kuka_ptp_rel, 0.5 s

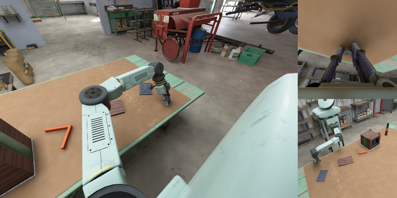R joints 10 94 93 76 65 79 -113, 558 -497 25, -32 -19 -93, 50 -87 0, 25. Torso joints 579. Base. Head -40 43. Camera 220 -53 554, 56 -47 -68, -64 -77 0

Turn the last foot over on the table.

PTP_REL {A1 2.52, A2 4.25, A3 2.03, A4 1.32, A5 2.60, A6 1.30, A7 -4.36}
GRIP(0.0)
